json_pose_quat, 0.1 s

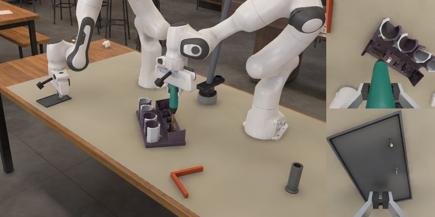R 549 -526 27, 1 -1 -100, -26 -97 0, 6. L 398 119 220, 2 1 -100, 0 -100 -1, 36. Camera 1479 1068 888, -65 -61 -46, -70 72 4
{"right": {"position": [0.549, -0.526, 0.027], "rotation": [0.003, 0.991, -0.131, 0.003], "gripper": 0.006}, "left": {"position": [0.398, 0.119, 0.220], "rotation": [0.003, -1.000, 0.002, -0.010], "gripper": 0.036}}

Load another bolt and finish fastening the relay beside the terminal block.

{"right": {"position": [0.551, -0.525, 0.022], "rotation": [0.002, 0.992, -0.130, 0.004], "gripper": 0.003}, "left": {"position": [0.398, 0.120, 0.219], "rotation": [0.003, -1.000, 0.003, -0.010], "gripper": 0.026}}
